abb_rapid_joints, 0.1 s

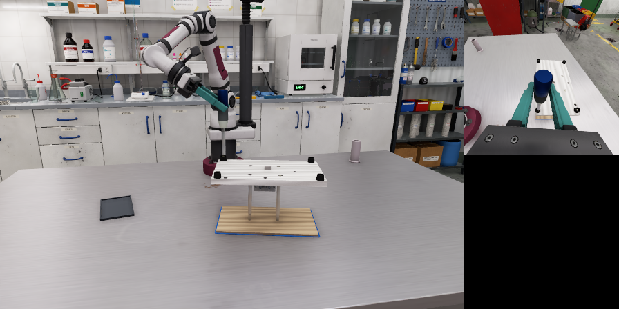R joints 38 17 102 16 107 20, 356 -44 318, 25 78 -57, 95 -30 0, 30. Camera 1274 -168 449, -95 15 -28, 16 99 -1
MoveAbsJ [38.4,17.2,102.0,16.0,107.4,20.3], vmax, fine, tool0;
g_MoveTo 29.8;

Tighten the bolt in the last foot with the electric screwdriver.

MoveAbsJ [38.4,17.2,102.1,16.1,107.2,20.2], vmax, fine, tool0;
g_MoveTo 0.0;
